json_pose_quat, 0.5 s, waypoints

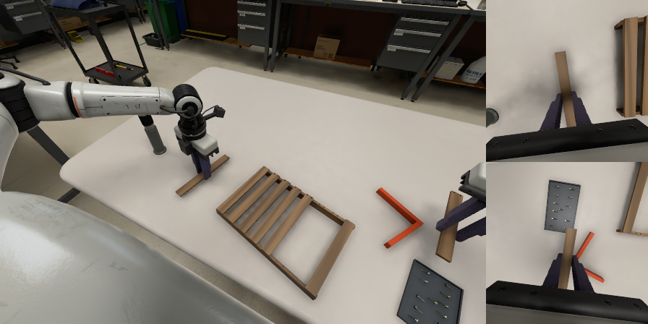R 516 -297 94, 0 0 -100, 26 97 0, 24. L 441 336 23, 0 0 -100, -25 -97 0, 24. Base. Head 27 48. Camera 140 36 523, 59 31 -74, 46 -89 0
{"right": {"position": [0.516, -0.297, 0.094], "rotation": [0.001, -0.129, -0.992, 0.001], "gripper": 0.024}, "left": {"position": [0.441, 0.336, 0.023], "rotation": [0.001, -0.992, 0.124, -0.001], "gripper": 0.024}, "base": [0.000, 0.000, 0.000], "head": [0.477, 0.838]}

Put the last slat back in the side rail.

{"right": {"position": [0.516, -0.297, 0.093], "rotation": [0.000, -0.130, -0.992, 0.002], "gripper": 0.000}, "left": {"position": [0.435, 0.291, 0.073], "rotation": [0.014, -0.992, 0.123, -0.002], "gripper": 0.000}}
